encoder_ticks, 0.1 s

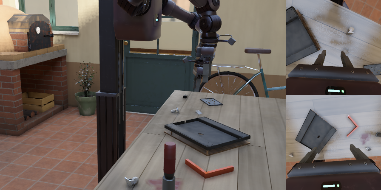R joints -39 131 23 119 -55 16 146, 415 -300 1091, 0 0 -100, 0 -100 0, 110. L joints 62 45 -92 113 -77 -19 172, 322 141 930, -12 -6 -99, -29 96 -2, 50. Torso joints 879. Base. Camera 531 -1649 1367, -26 93 -26, 96 28 1
1604,3533,2314,3407,1420,2226,3712,110,2752,2563,1003,3334,1173,1835,4006,50,879,0,0,2048

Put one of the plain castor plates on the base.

1604,3533,2314,3407,1419,2226,3712,110,2693,2621,981,3347,1241,1796,3975,50,879,0,0,2048
